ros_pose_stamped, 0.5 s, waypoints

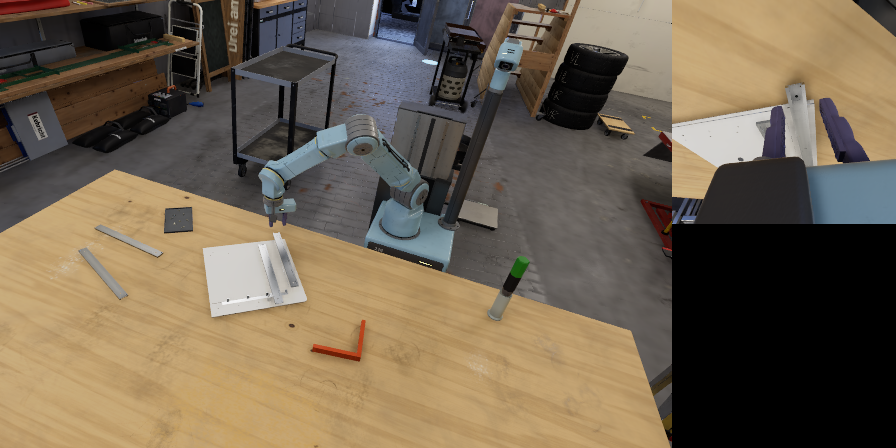R 340 -422 823, 0 1 -100, -61 79 0, 36. Base. Camera 1409 63 1691, -79 -19 -58, -32 94 12
pose: {position: {x: 0.3396, y: -0.4219, z: 0.8226}, orientation: {x: -0.323, y: 0.946, z: 0.002, w: 0.002}}
gripper: {position: 0.0360}
base: {forward: 0.0000, left: 0.0000, turn_left: 0.000}

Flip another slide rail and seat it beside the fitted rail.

pose: {position: {x: 0.3756, y: -0.3993, z: 0.8216}, orientation: {x: -0.323, y: 0.946, z: 0.006, w: 0.015}}
gripper: {position: 0.0500}
base: {forward: 0.0000, left: 0.0001, turn_left: 0.000}
